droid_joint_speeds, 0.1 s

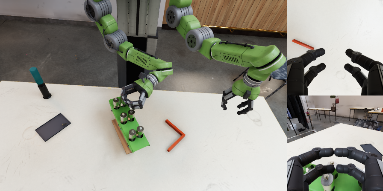R joints -55 2 24 66 62 124 -41, 497 -25 992, 68 -68 -26, -71 -70 -3, 0, tips 18 -9 127, 18 6 126, -18 9 126, -18 -9 126. L joints 30 7 59 48 62 -150 -79, 499 442 1019, 0 0 -100, 35 94 0, 42, tips 18 29 147, 18 -29 147, -18 -29 146, -18 29 147. Torso joints 800. Base. Camera 970 25 1591, -66 4 -75, -2 100 7

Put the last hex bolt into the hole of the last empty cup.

[0.50, -0.73, 0.39, 1.00, 0.83, -0.20, -0.25, 0.91, 0.000, -0.045, 0.027, 0.000, 0.070, 0.044, 0.000, 0.055, 0.035, 0.000, -0.057, 0.035, 0.01, 0.01, -0.01, 0.00, 0.00, 0.00, -0.01, 0.67, 0.000, 0.000, 0.000, 0.000, 0.000, 0.000, 0.000, 0.000, 0.000, 0.000, 0.000, 0.000, 0.000, 0.000, 0.000, 0.00]
